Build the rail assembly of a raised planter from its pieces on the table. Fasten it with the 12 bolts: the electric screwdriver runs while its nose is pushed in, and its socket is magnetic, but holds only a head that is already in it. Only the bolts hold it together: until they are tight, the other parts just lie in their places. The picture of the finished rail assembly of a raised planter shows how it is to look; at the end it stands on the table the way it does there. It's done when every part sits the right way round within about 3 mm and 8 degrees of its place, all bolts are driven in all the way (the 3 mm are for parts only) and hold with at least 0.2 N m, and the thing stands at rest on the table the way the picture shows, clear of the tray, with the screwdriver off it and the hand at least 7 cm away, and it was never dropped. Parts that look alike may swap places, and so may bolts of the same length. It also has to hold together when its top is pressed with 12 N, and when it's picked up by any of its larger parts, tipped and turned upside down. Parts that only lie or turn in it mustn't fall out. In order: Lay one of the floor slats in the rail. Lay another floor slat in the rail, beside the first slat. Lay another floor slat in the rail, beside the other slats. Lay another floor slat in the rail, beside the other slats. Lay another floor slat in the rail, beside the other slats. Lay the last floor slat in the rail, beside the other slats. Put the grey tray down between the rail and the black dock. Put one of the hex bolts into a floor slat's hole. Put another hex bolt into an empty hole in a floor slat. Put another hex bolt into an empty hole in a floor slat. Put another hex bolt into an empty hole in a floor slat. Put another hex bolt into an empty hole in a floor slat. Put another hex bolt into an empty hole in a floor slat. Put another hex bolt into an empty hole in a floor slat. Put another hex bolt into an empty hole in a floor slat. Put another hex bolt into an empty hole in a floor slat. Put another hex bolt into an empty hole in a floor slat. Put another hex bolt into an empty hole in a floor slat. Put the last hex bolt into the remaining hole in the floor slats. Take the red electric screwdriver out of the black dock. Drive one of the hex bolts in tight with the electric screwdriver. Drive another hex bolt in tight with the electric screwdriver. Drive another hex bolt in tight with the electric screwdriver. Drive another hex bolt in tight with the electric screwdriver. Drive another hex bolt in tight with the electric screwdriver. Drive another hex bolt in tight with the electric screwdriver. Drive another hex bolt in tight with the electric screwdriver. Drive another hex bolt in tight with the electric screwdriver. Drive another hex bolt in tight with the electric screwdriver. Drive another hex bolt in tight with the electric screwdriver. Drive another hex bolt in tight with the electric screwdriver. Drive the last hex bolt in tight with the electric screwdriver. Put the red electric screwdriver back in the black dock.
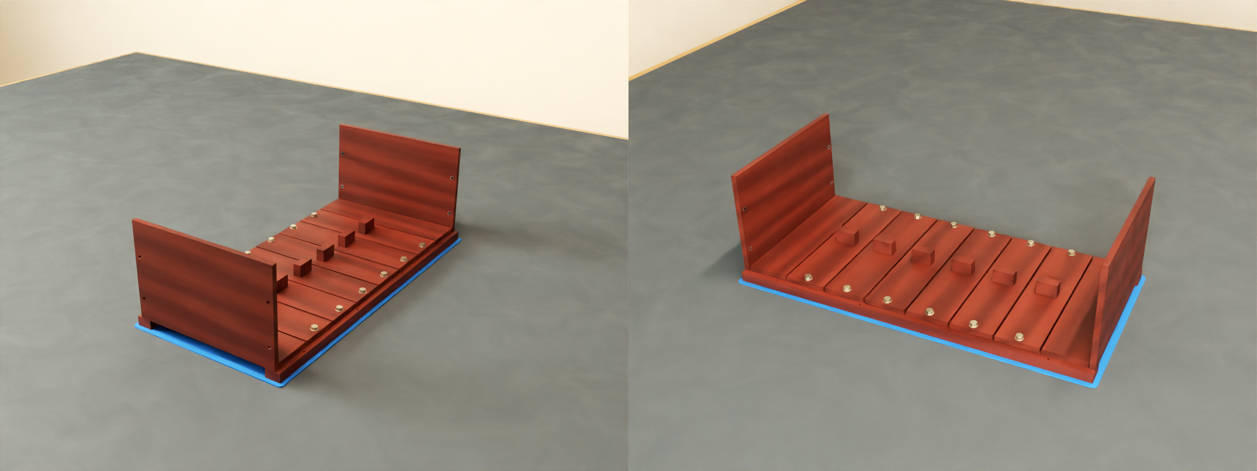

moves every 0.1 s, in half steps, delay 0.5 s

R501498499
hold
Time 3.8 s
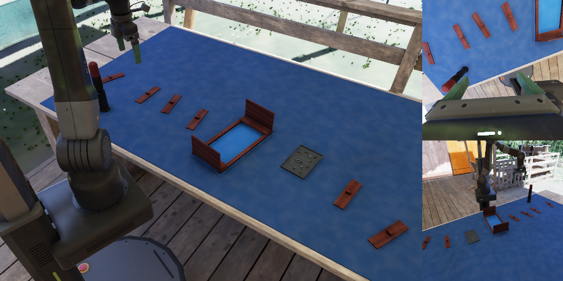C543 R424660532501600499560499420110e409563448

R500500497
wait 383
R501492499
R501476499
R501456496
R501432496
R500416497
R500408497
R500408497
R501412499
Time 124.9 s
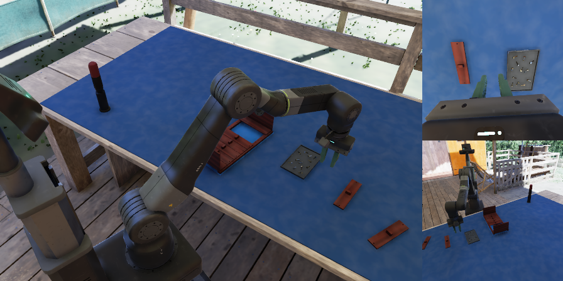C543 R594721452499600500420499559026e511629428

R518506478500450500500
R517506480500452500500
R517506480499452499500
R516506477499450499500
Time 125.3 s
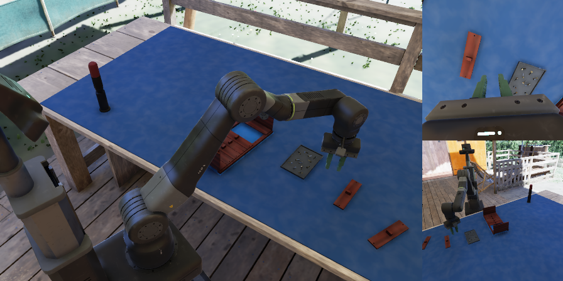C543 R598722448500600500404500526026e514630427

R516504477500450500500
R518504478501450499500
R518506478501450499500
R517506480500454500500
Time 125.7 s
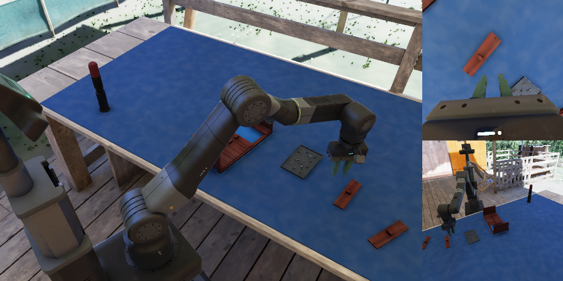C543 R602724443499600500401499489026e517633425

R515506481499456499500
R512504484499464499500
R507504487500474500500
R504502493500484500500
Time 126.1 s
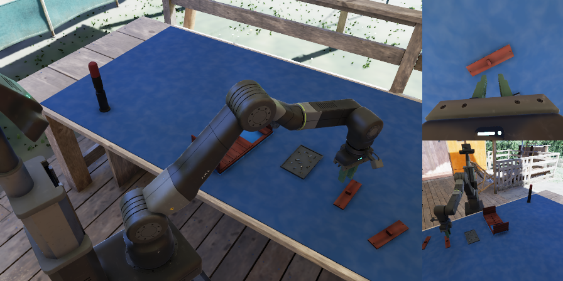C543 R606725438500600500412500453026e520635423

hold
hold
hold
R497498500
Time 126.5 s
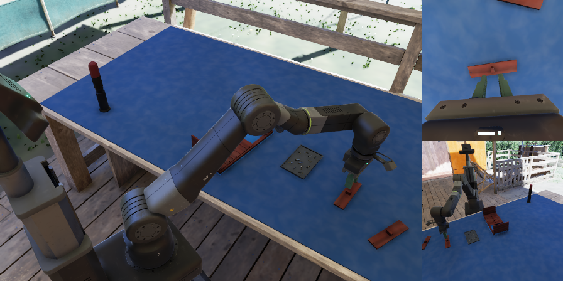C543 R610727434500600499430499429026e523637422

hold
hold
hold
hold
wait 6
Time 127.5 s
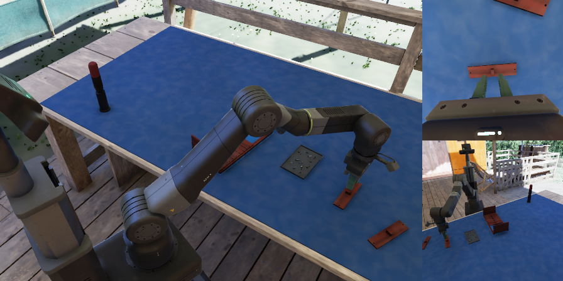C543 R610727434500600499433499426026e523638422

hold
R497502500
R497514500
R499528501
R499536501500502497500
R496536502
R497528500
R500518500
R497508500
hold
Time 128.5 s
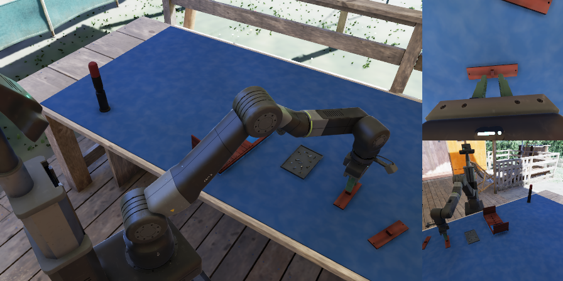C543 R610731434500600499433499426026e524639422

R497498500
R499498499500500500474
hold
hold
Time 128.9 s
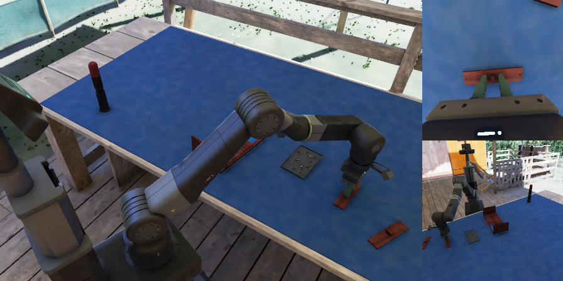C543 R610737434501600499433500426026e526641423

R499498501
hold
hold
hold
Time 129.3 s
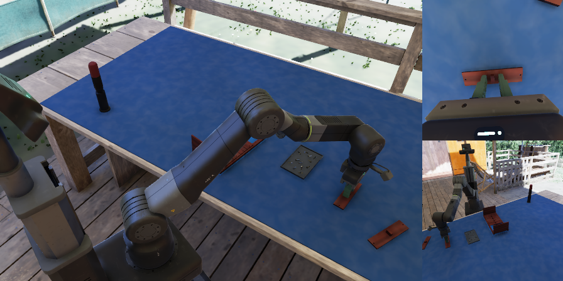C543 R610738434501600499433500426025e526641423

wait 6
R493490504500498500500
R485474510500494500500
R468464525500484500500
R447468546500474500500
R432478562500466500500
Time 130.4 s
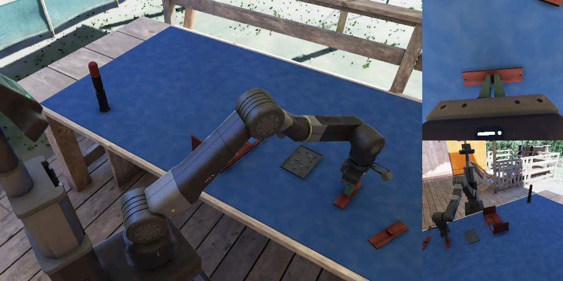C543 R610738434501600499433500426007e526641423

R422486567500462500500
R421490568500460500500
R421490568500460500500
R422492570500460503500
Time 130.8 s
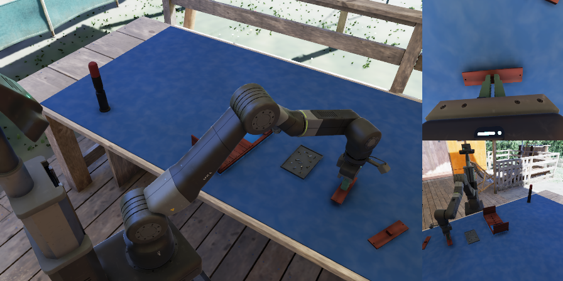C543 R605733438501600500439500420007e522638423

R424492571501460501500
R422492570501460501500
R421492568500458500500
R421494571500460500500
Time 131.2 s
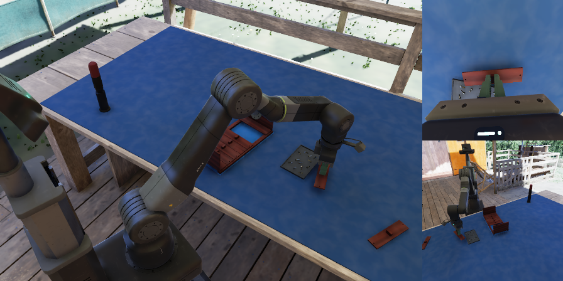C543 R589730453501600499465500406007e511629429

R421494571501460501500
R422492570501460501500
R422490570500460500500
R424490571500460500500
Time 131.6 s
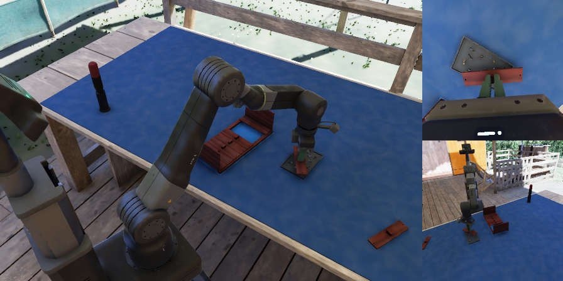C543 R572728468500600500495500400007e501624434

R424492568501460501500
R425494567501460501500
R427494565501462501500
R433502561501464501500
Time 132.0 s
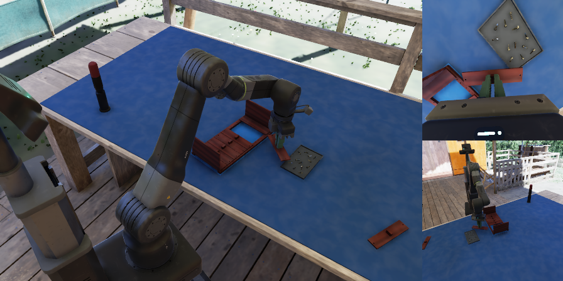C543 R555727484500600500526500403007e491621439

R442516552500470500500
R458526538500478500500
R475530520503488500500
R489524506503494500500
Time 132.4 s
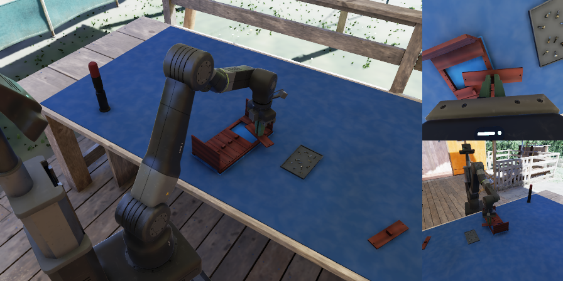C543 R539726499500600500554500416007e482619444

R497512500500498500500
hold
hold
R500496497
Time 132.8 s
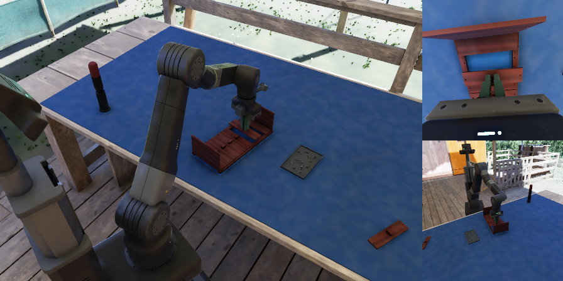C543 R528730510500600500570500428007e477621450

hold
hold
hold
hold
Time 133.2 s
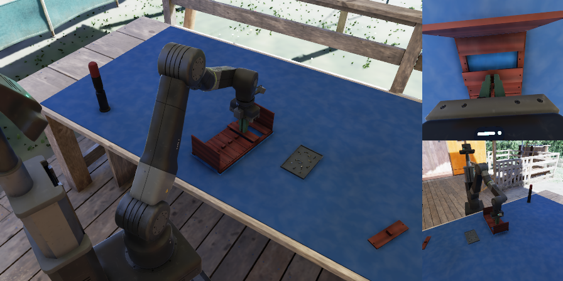C543 R527733510500600500571500429007e477622452

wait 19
R500500497
R498504496501500499500
R498508496
R498508496
R498508496
R498508496
R499506499
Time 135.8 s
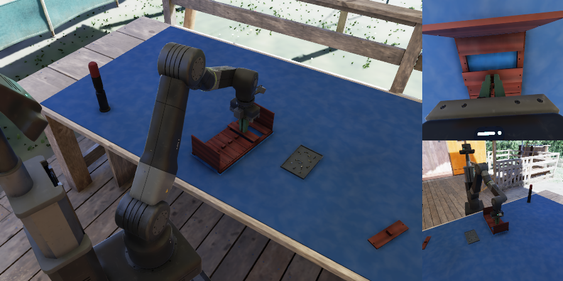C543 R527733510500600500571500429007e477622452

R499502499503500500500
hold
hold
hold
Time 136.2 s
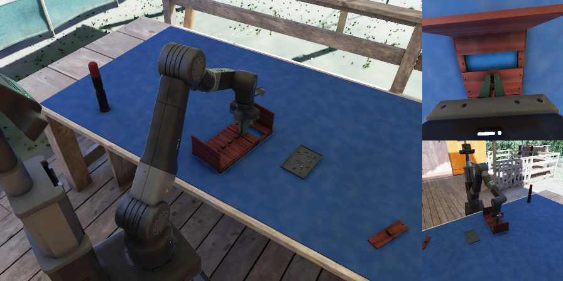C543 R527735510501600500571500429007e477622452

hold
R499502499500500500500
hold
hold
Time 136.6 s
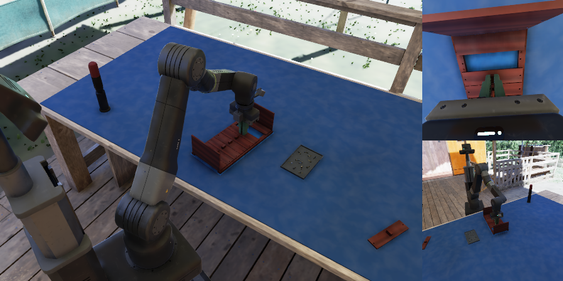C543 R527735510501600501570500429007e477622452

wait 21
R499502499500500500519
hold
hold
hold
hold
hold
hold
hold
R503488494
R508470488500498500500
R523460470500492500500
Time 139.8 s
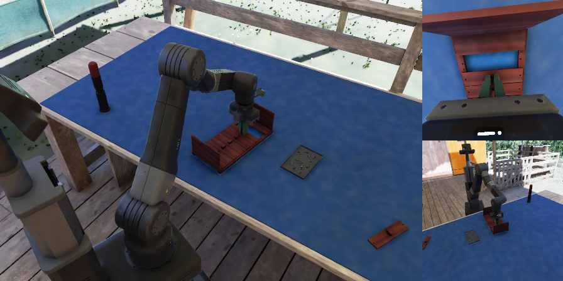C543 R527735510501600501570500429013e477622452

R544464445500484500500
R561474428500478500500
R566484422500474500500
R568492421500474500500
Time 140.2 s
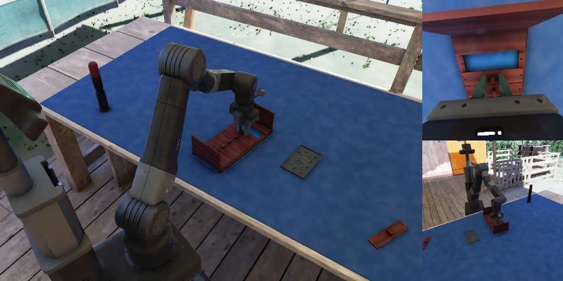C543 R527735510501600501570500429026e477622452

R569494419499474499500
R570494418499474499500
R569494419499474499500
R570494418499474499500
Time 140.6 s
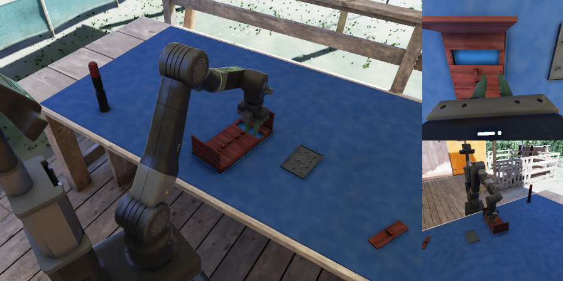C543 R536728499500600501578500437026e480619444

R570494418499474499500
R572494419499474499500
R572496419499474499500
R570496418500474500500
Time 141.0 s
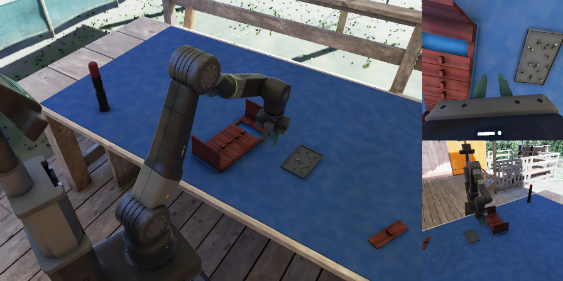C543 R551726482500600501589500454026e487618437

R569496419500474500500
R569496419499474499500
R570496418499474499500
R570494418500474497500
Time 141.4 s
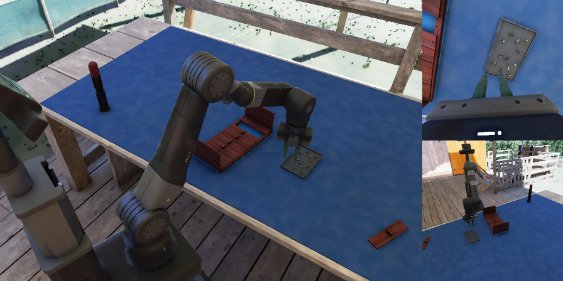C543 R567725464500600500596500473026e495619431

R570494421500474497500
R569494422499474499500
R569496422499476499500
R569496422499476499500
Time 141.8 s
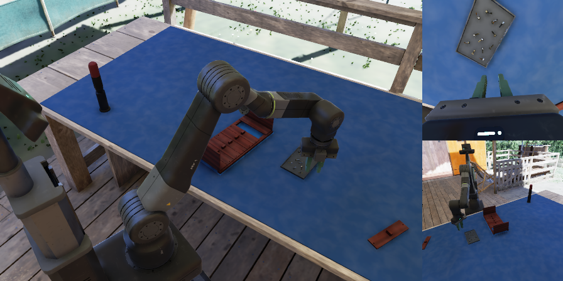C543 R583725446499600500600501492026e504622424

R569494422500474500500
R569494422500474500500
R568494421499474499500
R563498425499476499500
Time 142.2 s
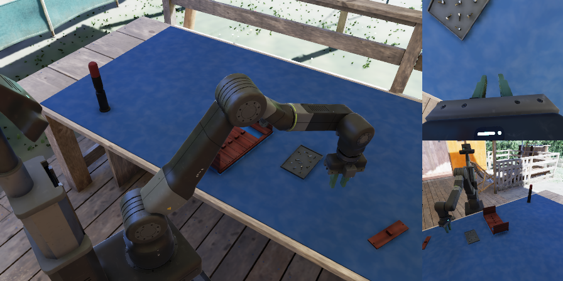C543 R598724429500600499599500512026e514628418

R561504431499478499500
R547514445499482499500
R529522467499488499500
R514518486
